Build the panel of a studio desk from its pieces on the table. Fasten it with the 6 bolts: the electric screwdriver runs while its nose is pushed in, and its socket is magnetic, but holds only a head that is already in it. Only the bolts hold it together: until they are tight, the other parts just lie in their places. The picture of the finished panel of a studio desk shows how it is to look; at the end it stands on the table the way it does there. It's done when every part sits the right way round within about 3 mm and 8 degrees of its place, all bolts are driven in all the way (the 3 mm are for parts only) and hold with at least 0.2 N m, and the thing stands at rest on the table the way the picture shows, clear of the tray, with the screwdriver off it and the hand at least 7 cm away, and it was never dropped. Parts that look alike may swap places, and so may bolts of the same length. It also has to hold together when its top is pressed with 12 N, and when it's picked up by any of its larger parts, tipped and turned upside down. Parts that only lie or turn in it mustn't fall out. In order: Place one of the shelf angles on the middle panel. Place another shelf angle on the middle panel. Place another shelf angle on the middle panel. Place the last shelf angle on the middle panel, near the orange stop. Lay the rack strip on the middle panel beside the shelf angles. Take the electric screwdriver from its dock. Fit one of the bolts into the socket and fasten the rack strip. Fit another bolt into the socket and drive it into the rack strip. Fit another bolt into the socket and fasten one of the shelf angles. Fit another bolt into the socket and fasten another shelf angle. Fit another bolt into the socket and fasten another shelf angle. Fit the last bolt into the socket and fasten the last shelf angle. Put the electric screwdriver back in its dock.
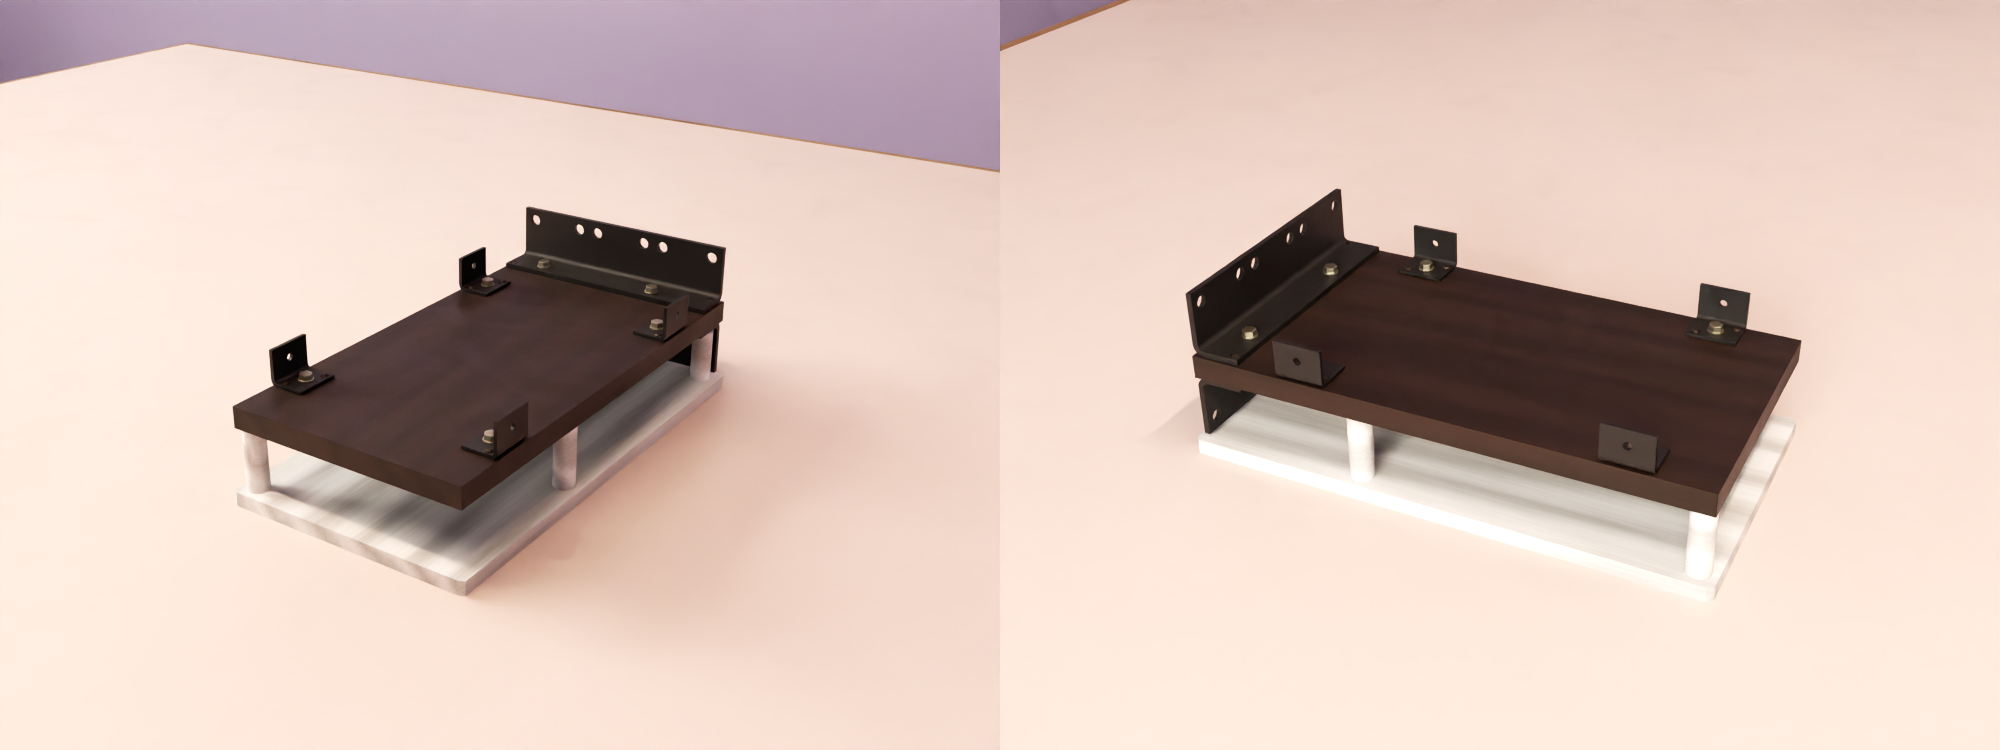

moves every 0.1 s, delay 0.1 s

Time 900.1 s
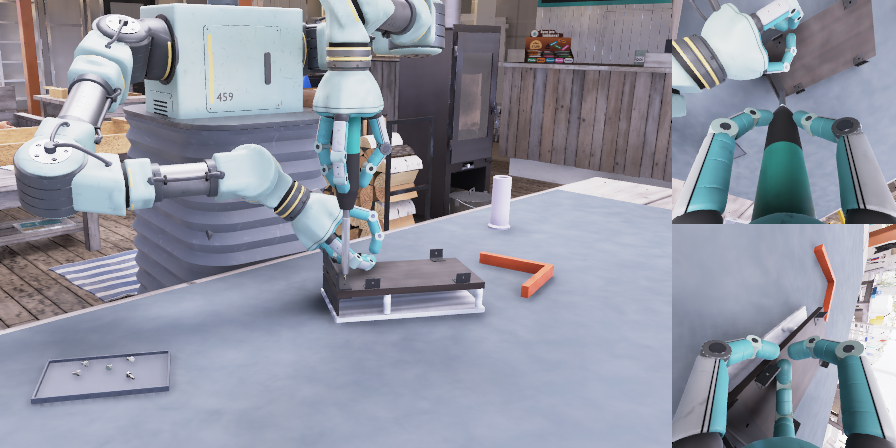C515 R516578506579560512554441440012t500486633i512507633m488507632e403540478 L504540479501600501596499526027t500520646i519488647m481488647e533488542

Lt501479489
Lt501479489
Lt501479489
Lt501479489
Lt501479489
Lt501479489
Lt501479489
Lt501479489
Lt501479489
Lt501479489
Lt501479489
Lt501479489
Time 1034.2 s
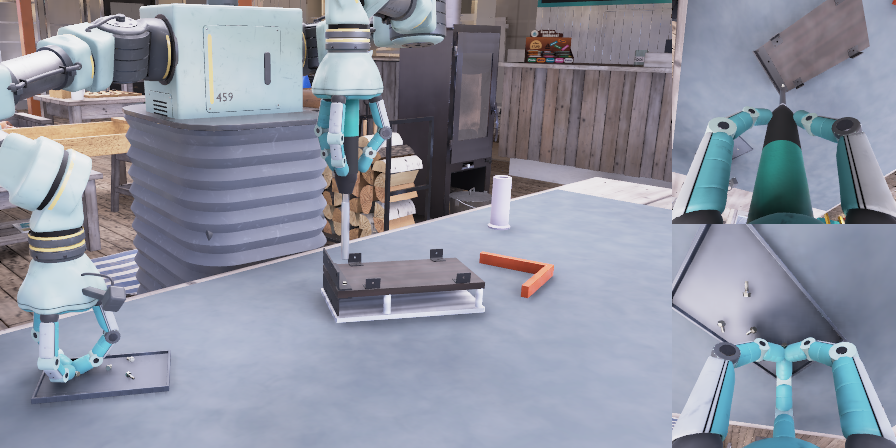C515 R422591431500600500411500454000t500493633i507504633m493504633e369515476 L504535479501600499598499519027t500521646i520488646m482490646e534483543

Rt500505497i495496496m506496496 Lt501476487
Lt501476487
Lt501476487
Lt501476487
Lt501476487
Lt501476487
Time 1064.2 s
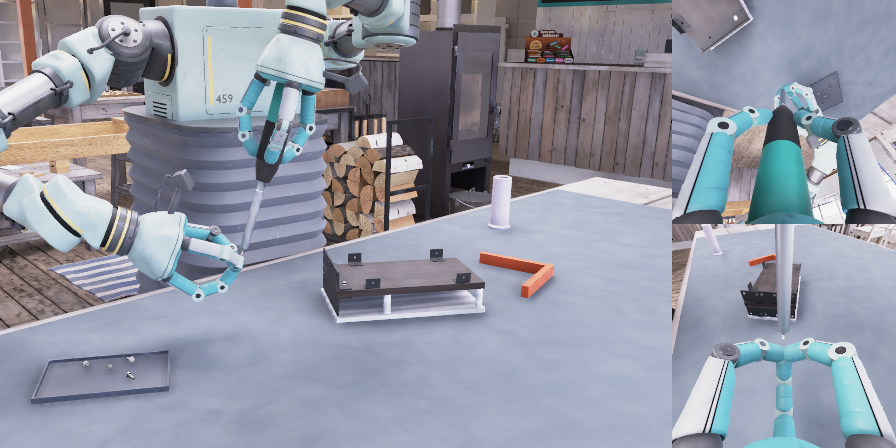C515 R467570468586540531508548413000t500493633i506503633m493505633e358533488 L478529470474596493523499403027t500520646i520488646m482489646e522484538

Lt502478488
Lt502478488
Lt502478488
Lt502477488i466518476
Lt502478488
Lt502478488i467518477
Lt502478488
Lt502477488
Lt502477488
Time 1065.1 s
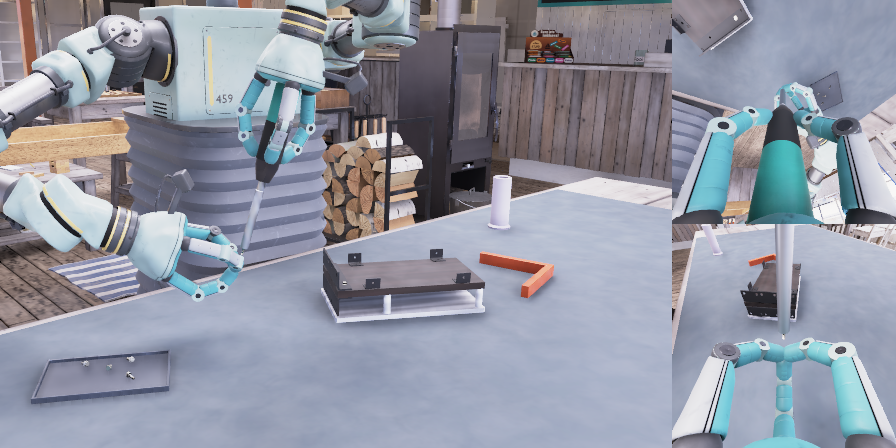C515 R467570468586540531509548413000t500493633i506503633m493505633e358533488 L478529470474596493523499403027t500521646i521488646m482490646e522484538

Lt502478488
Lt502478488
Lt502478488
Lt502477488i466517476
Lt502477488
Lt502478488
Lt502478488i467518477
Lt502478488
Lt502478488
Lt502478488i466518476
Lt502478488
Lt502478488
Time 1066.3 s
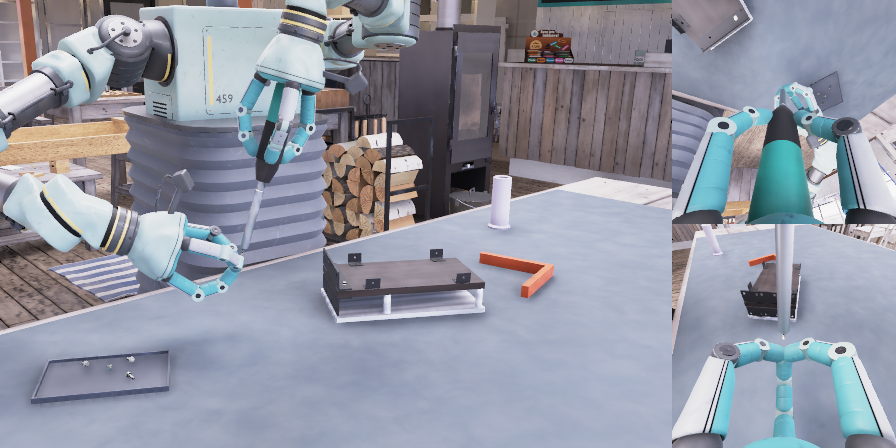C515 R467570468586540531508548413000t500493633i506503633m493505633e358533488 L478529470474596493523499403027t500521646i520488646m482490646e522484538

Lt502478488i467517477
Lt502478488
Lt502478488
Lt502478488i466518476
Lt502478488
Lt502478488
Lt502478488i467517477
Lt502478488
Lt502478488
Lt502478488i466518476
Lt502478488
Lt502478488
Lt502478488i467517477
Lt502478488m530514480
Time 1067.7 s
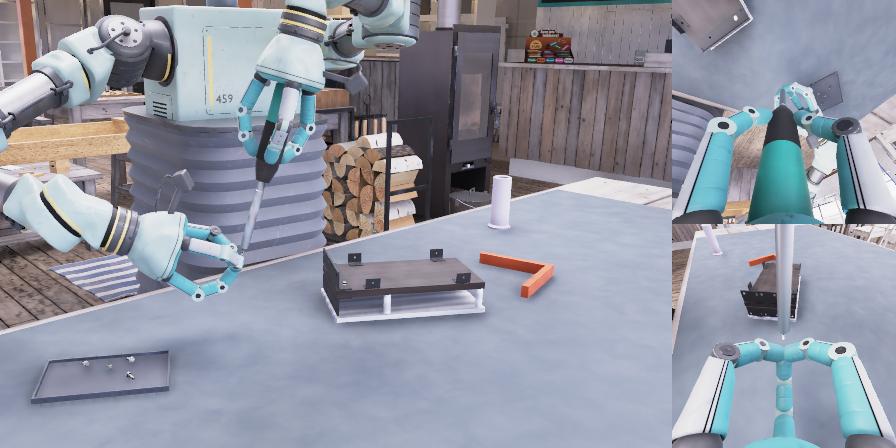C515 R467570468586540531508548413000t500493633i506503633m493505633e358533488 L478529470474596493523499403027t500520646i520488646m482489646e522484538

Lt502478488
Lt502478488i466518476
Lt502478488
Lt502478488
Lt502478488i467517477
Lt502478488
Lt502478488
Lt502478488i466518476
Lt502478488
Lt502478488
Lt502478488i467517477
Lt502478488
Lt502478488
Lt502478488i466518476
Lt502478488
Lt502478488
Lt502478488
Lt502478488
Lt502478488
Lt502478488
Lt502478488
Lt502478488
Lt502478488
Lt502478488
Lt502478488
Lt502478488
Lt502478488
Lt502478488
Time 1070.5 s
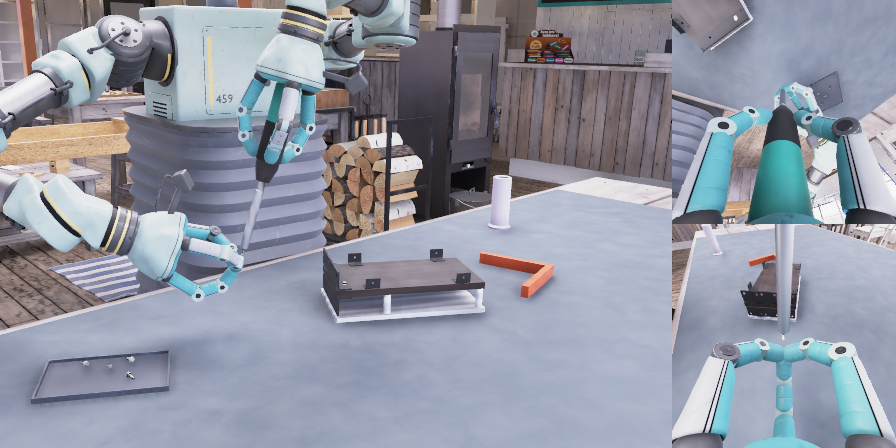C515 R467570468586540531509548413000t500493633i506503633m493505633e358533488 L478529470474596493523499403027t500521646i520488646m482489646e522484538

Lt502478488
Lt502478488
Lt502478488
L501498504500500499500t502478488
L504498507500500498500t502478488
L510497513501500495500t502478488
L518496522502500491500t502478488
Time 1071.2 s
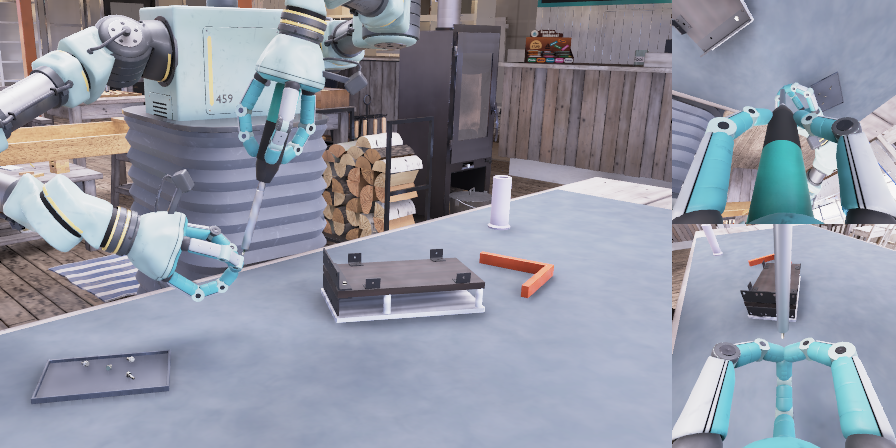C515 R467570468586540531509548413000t500493633i506503633m493505633e358533488 L479529471475596493523499403027t500520646i520488646m482489646e523484538

R503498502501500501500 L525495531504500488500t502478488
R509497502503501503500 L531495538504500485500t502478488
R519497503508504506500 L532497539504500485500t502478488
R534495505516508510500e528498485 L530501535504500488500t502478488
R547494507522512514500i499500499 L525507529503500492500t502478488
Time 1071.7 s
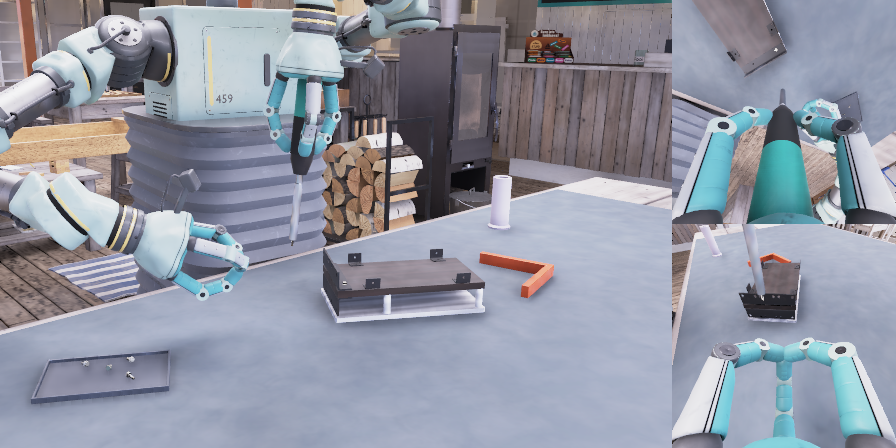C515 R470570468585542531506552415000t500493633i506503633m493505633e360533486 L490529483493600497522499403027t500520646i520488646m482489646e532477544

R557492508526514517500t500500499i500500499m501499499 L523513523502500495500t502478488
R561493509528516519500t500496499i503502500m498501499 L519518519t502478488
R561493510528518519500t500495499i503502500m497501499 L514519513t502478488e515518505
R560494511528519520500t500495500i504503501m497502500 L507518508t502478488
R559495511527519520500i503502500 L503515505t502478488
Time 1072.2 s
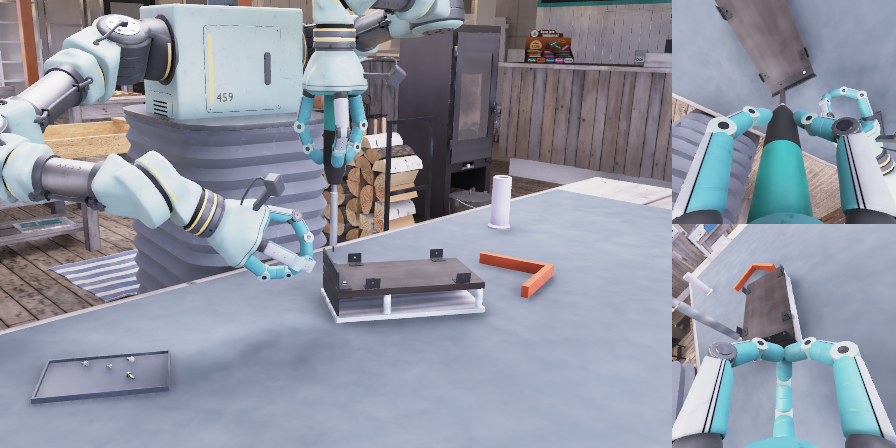C515 R494568471580551532474578443003t500490632i508505632m491505632e381530477 L500535493501600500522500403027t500520646i520488646m482489646e542479549

R559495511527520519500t500498500m498501500 L500511503t502478488
R558496510525520519500 L500505502t502478488
R552500509522518517500t500499500 Lt502478488
R539510508515514512500 Lt502478488
R523520506509509507500 Lt502478488
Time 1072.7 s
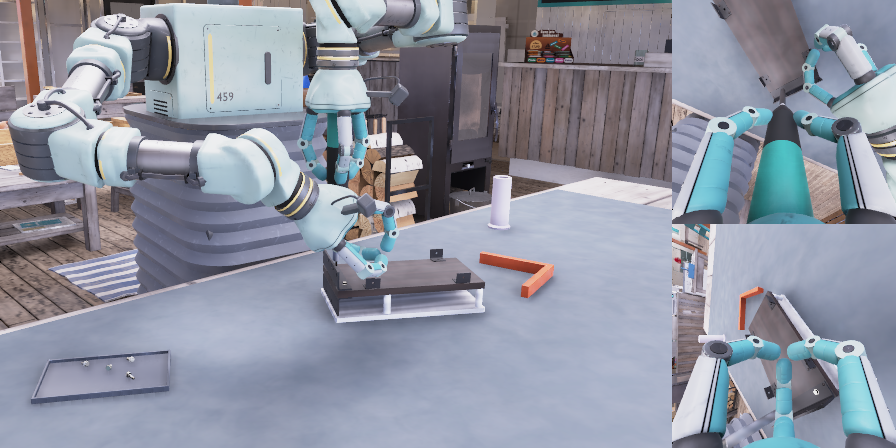C515 R520567475573560532440579489010t500487632i511507632m489506632e408526473 L501541494501600500522500403027t500520646i520488646m482489646e543483549

R510525504504505503500 Lt502478488
R502522502 Lt502478488
R500516502 Lt502478488
R500510501 Lt502478488
R500507502 Lt502478488
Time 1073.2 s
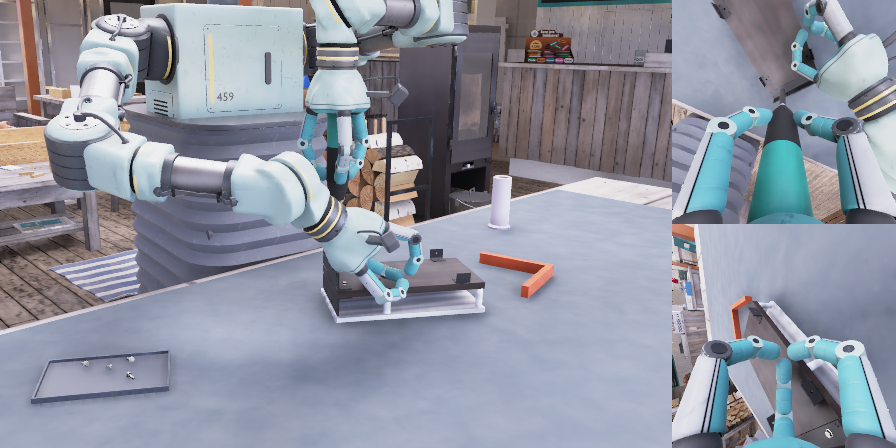C515 R526577476572562531434575501010t500487633i511507632m489507632e416530475 L501541494501600500522500403027t500520646i520488646m482489646e543483549

R500504501 Lt502478488
Lt502478488
R500502502m500502501 Lt502478488
Rm500503501 Lt502478488
Rm500504501 Lt502478488
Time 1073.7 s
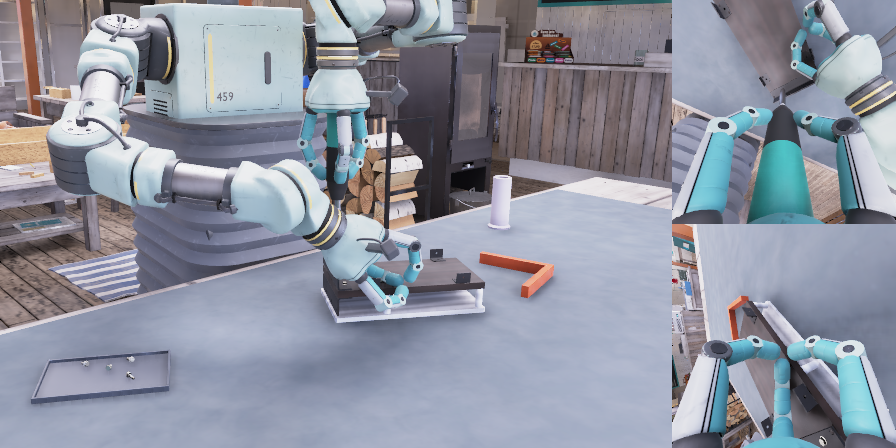C515 R526579476572562532434575501010t500487633i511507632m488504632e416531475 L501541494501600500522500403027t500520646i520488646m482489646e543483549

Lt502478488
Rm500505502 Lt502478488
Lt502478488
Rm500506502 Lt502478488
Lt502478488
Lt502478488
Rm500506502 Lt502478488
Rm500507502 Lt502478488
Lt502478488
Lt502478488
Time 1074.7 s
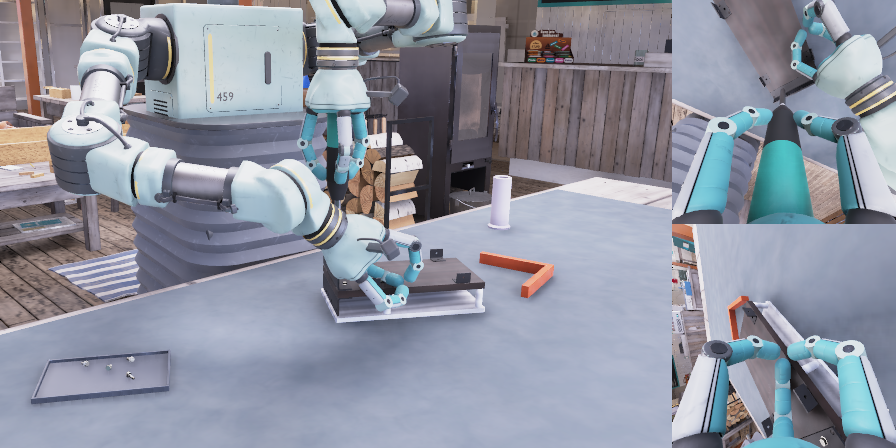C515 R526578476572562532434575501010t500487633i511507632m488506632e416531475 L501541494501600500522500403027t500520646i520488646m482489646e543483549

Rm500507502 Lt502478488
Lt502478488
Rm500507502 Lt502478488
Rm500508502 Lt502478488
Lt502478488
Lt502478488
Lt502478488
Lt502478488
Lt502478488
Lt502478488
Lt502478488
Rm500508502 Lt502478488i466517476
Lt502478488
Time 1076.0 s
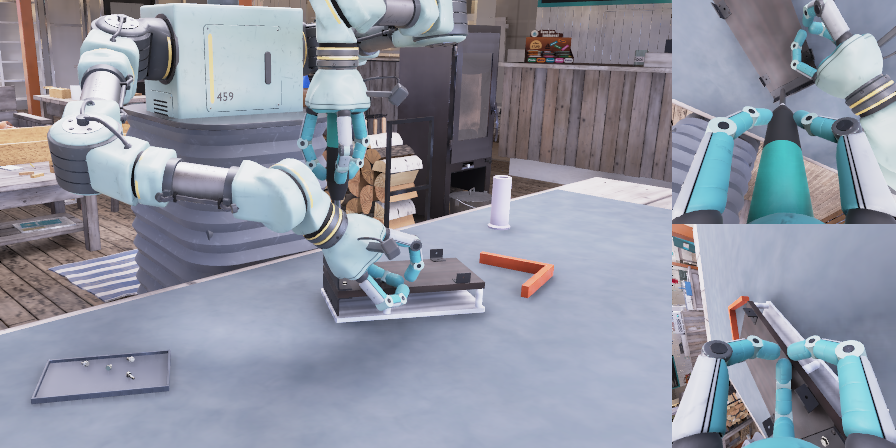C515 R526578476572562532434575501011t500487633i511507632m488506633e416531475 L501541494501600500522500403027t500520646i520488646m482489646e543483549

Lt502478489
Lt502478489
Lt502478488
Lt502478488
Lt502478489
Lt502478489
Lt502478489
Lt502478488
Rm500508502 Lt502478489
Lt502478489
Lt502478489i466518476
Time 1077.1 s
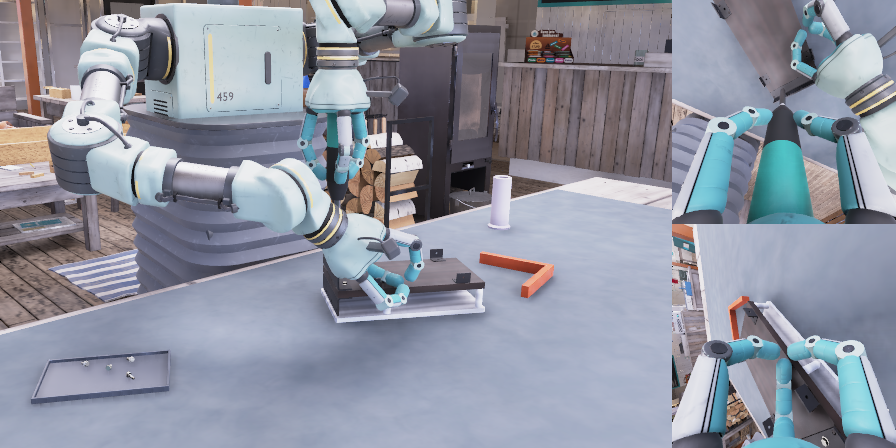C515 R526578476572562532434575501011t500486633i511507632m488507633e417531475 L501541494501600500522500403027t500520646i520488646m482489646e543483549

Lt502478489
Lt502478489
Lt502478489
Lt502478489
Lt502478489
Lt502478489
Lt502478489
Rm500508503 Lt502478489
Lt502478489
Lt502478489
Lt502478489
Lt502478489
Lt502478489
Rm500508502 Lt502478489
Lt502478489
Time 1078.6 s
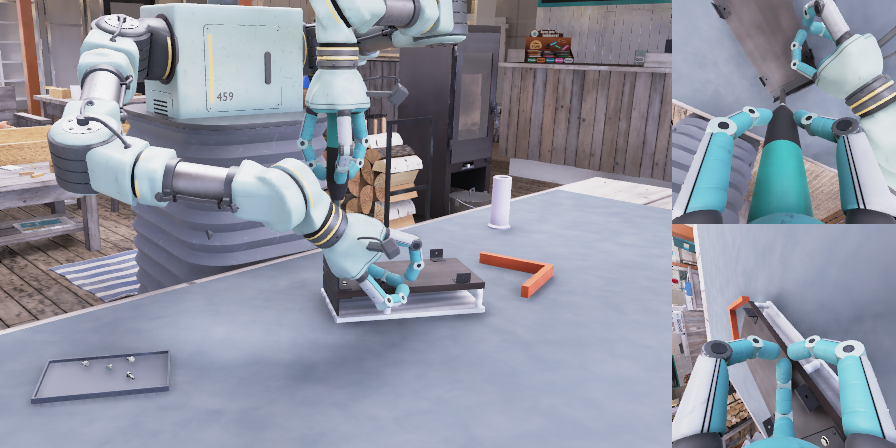C515 R526578476572562532434575501011t500486633i511507632m488507633e416531475 L501541494501600500522500403027t500521646i520488646m482489646e543483549

Lt502478489
Lt502478489
Lt502478489
Lt502478489
Lt502478489
Rm499508501 Lt502478489
Lt502478489
Lt502478489
Lt502478489
Rm500508502 Lt502478489
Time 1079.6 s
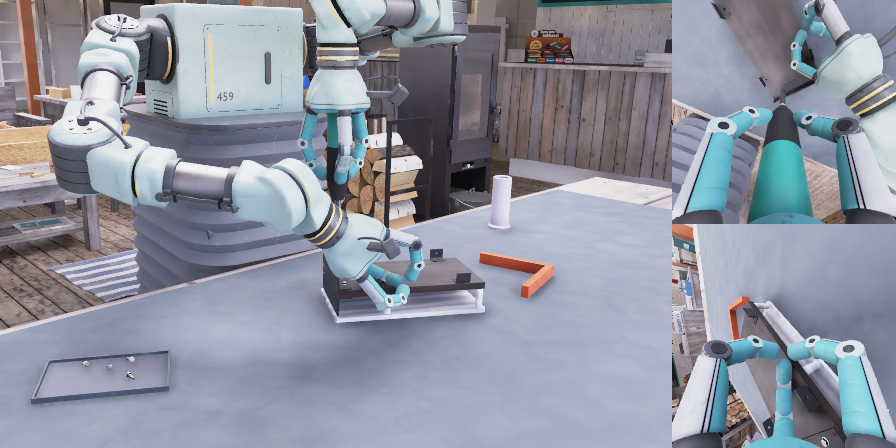C515 R526578476572562532434575501011t500486633i511507632m488507632e417531475 L501541494501600500522500403027t500521646i520488646m482489646e543483549

Lt502478489
Lt502478489
Lt502478489
Lt502478489
Rm500508503 Lt502478489
Lt502478489
Lt502478489
Lt502478489
Lt502478489
Lt502478489
Lt502478489
Rm500508502 Lt502478489
Lt502478489
Lt502478489
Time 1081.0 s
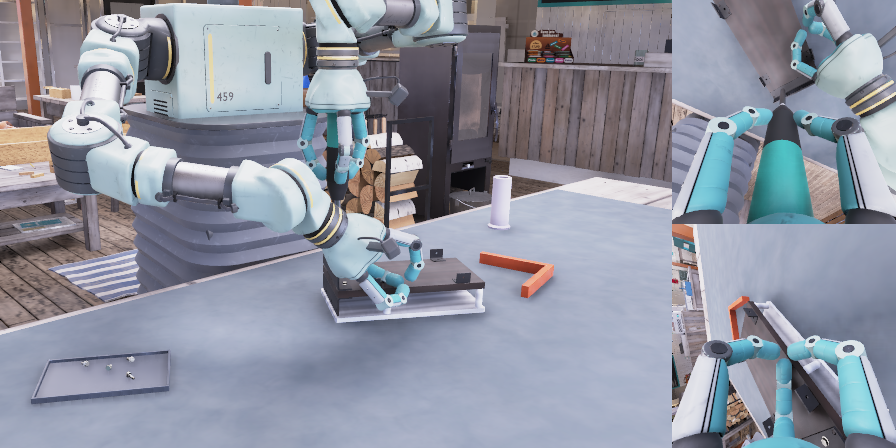C515 R526578476572562532434575501011t500486633i511507632m488507633e416531475 L501541494501600500522500403027t500521646i520488646m482489646e543483549

Lt502478489
Lt502478489
Lt502478489
Lt502478489
Lt502478489
Lt502478489
Lt502478489
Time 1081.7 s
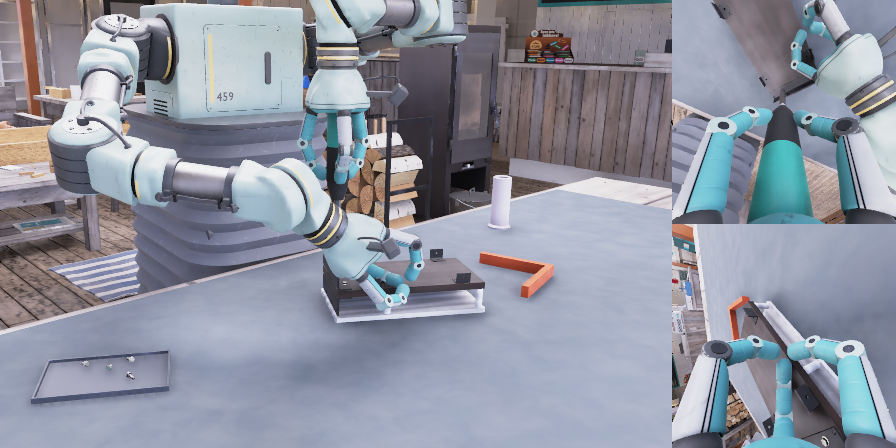C515 R526578476572562532434575501011t500486633i511507632m488507633e416531475 L501541494501600500522500403027t500521646i520488646m482489646e543483549

Lt502478489
Lt502478489
Lt502478489
Lt502478489
Lt502478489
Lt502478489
Lt502478489
Lt502478489
Lt502478489
Lt502478489
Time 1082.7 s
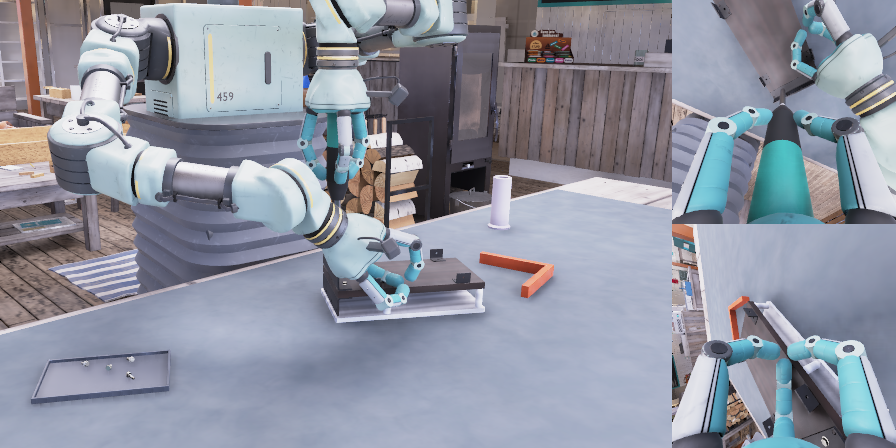C515 R526578476572562532434575501011t500486633i511507632m488507633e416531475 L501541494501600500522500403027t500521646i520488646m482489646e543483549

Lt502478489
Lt502478489
Lt502478489
Lt502478489
Lt502478489
Lt502478489
Lt502478489
Lt502478489
Rm500507501 Lt502478489
Lt502478489
Lt502478489
Lt502478489
